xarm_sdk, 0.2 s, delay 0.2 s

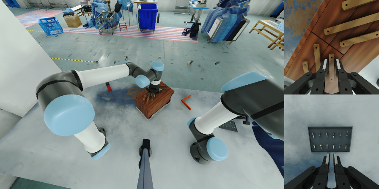R 349 -705 91, 1 1 -100, 11 99 1, 9. L 407 -10 221, 0 0 -100, -9 -100 0, 20. Camera -87 11 856, 60 9 -80, 15 -99 0
right.set_servo_cartesian([348.6, -705.3, 90.7, 179.6, 0.3, 173.8])
right.set_gripper_position(88)
left.set_servo_cartesian([407.1, -10.1, 221.4, -179.8, 0.2, -5.2])
left.set_gripper_position(195)

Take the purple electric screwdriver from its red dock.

right.set_servo_cartesian([348.6, -705.2, 90.8, 179.6, 0.3, 173.8])
right.set_gripper_position(94)
left.set_servo_cartesian([406.9, -9.1, 228.4, -179.8, 0.2, -5.2])
left.set_gripper_position(592)
